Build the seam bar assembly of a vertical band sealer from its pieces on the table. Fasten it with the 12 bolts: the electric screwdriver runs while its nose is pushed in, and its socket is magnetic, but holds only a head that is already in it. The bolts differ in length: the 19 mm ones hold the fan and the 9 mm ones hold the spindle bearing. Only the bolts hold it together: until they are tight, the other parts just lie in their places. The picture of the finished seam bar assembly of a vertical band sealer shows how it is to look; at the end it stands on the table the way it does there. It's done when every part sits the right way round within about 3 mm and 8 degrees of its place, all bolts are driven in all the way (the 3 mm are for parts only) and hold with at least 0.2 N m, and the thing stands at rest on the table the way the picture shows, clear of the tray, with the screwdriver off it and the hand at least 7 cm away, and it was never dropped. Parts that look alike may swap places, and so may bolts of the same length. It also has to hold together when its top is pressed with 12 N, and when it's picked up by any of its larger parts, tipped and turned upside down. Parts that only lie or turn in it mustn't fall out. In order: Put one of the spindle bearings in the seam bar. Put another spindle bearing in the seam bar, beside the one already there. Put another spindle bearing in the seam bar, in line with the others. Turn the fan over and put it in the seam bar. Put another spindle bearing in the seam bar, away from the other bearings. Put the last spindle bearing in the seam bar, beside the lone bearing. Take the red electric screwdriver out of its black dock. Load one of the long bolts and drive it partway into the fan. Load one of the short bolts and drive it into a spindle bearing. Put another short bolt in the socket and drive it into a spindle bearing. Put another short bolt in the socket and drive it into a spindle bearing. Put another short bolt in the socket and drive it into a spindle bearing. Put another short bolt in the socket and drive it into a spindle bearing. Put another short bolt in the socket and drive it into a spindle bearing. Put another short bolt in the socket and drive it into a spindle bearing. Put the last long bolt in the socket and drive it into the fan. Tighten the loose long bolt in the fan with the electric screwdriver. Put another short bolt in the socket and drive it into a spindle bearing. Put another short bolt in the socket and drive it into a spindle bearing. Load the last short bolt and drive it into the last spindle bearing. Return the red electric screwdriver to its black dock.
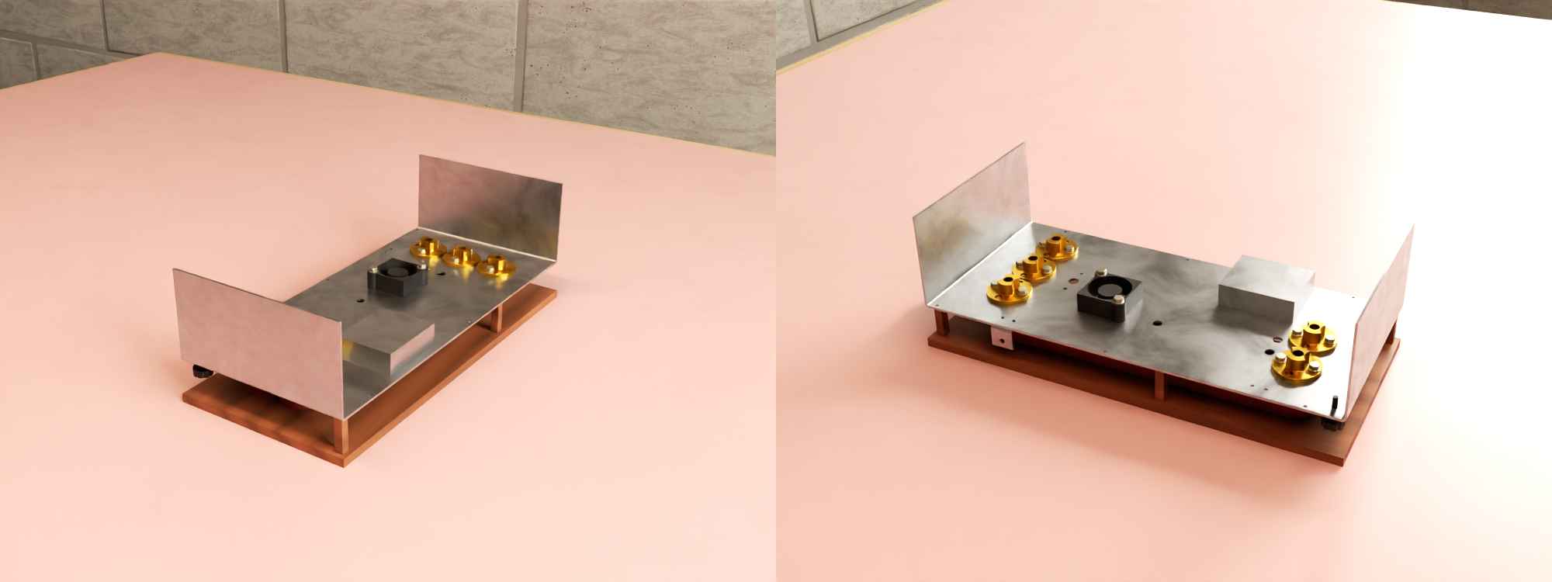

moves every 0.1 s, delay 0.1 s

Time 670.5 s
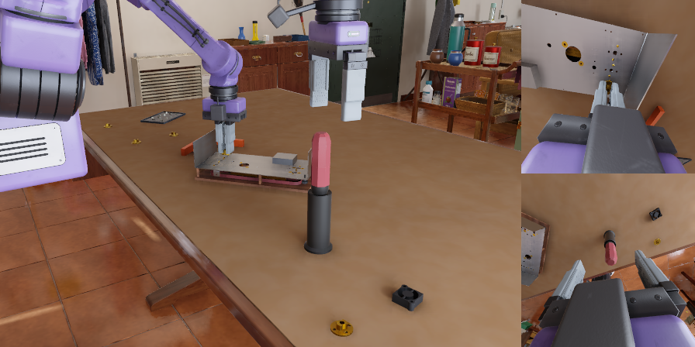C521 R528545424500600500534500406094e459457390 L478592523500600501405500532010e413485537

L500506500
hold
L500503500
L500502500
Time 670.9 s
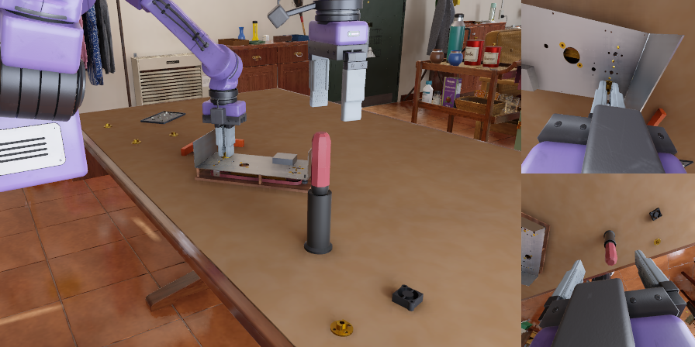C521 R528545424500600500534500406094e459457390 L478593523500600501405500532010e413486537

L500503500
L500504500
L500500500
hold
hold
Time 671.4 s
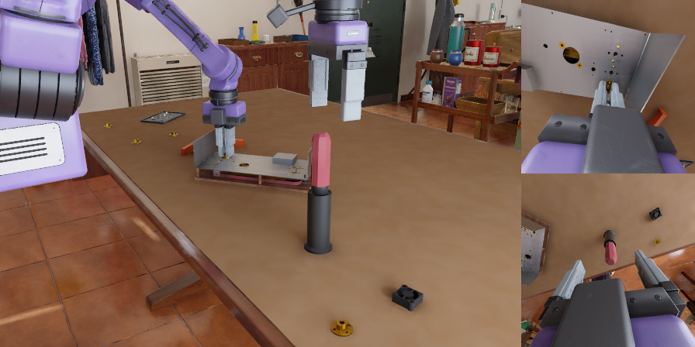C521 R528545424500600500534500406094e459457390 L478593523500600501405500532010e413486537

hold
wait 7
L500500499500500500515
L500500499500500500509
hold
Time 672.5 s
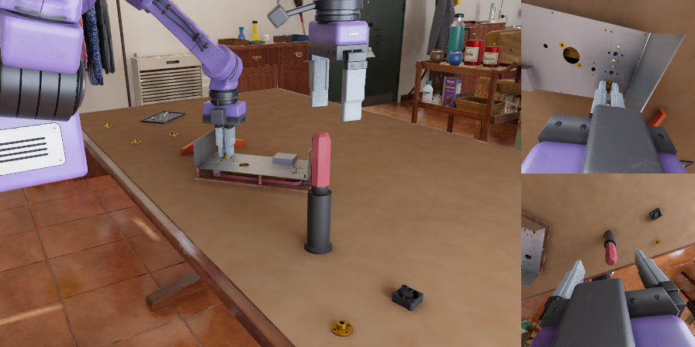C521 R528545424500600500534500406094e459457390 L478593523500600501405500532023e413486537

hold
hold
L499498501
L499497501
hold
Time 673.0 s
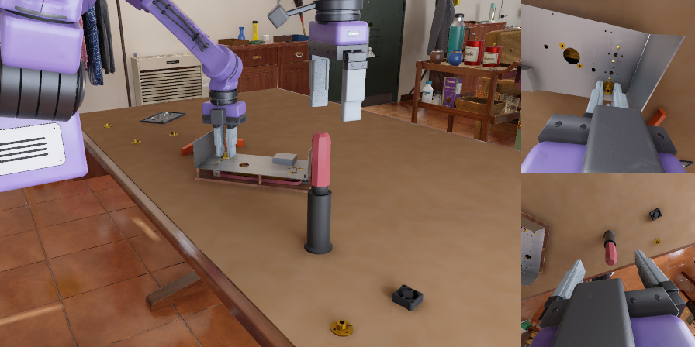C521 R528545424500600500534500406094e459457390 L478593523500600501405500532019e413486537

hold
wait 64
R503501499 L500499500
R508504497500501500500 L501497500
R517508494500503500500 L501494500
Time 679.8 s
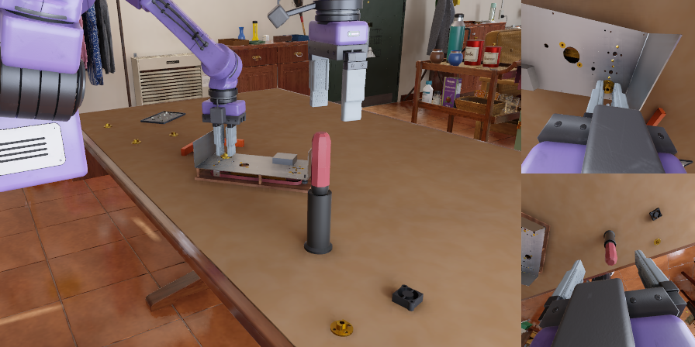C521 R529545424500600500534500406094e460457390 L477593523500600501405500532019e413486537

R527512491500505500500 L501492500
R537518487500507500500 L502490502500498500500
R545523484500508500500 L504489507500495500500
R548526480500509500500 L508489517500489500500
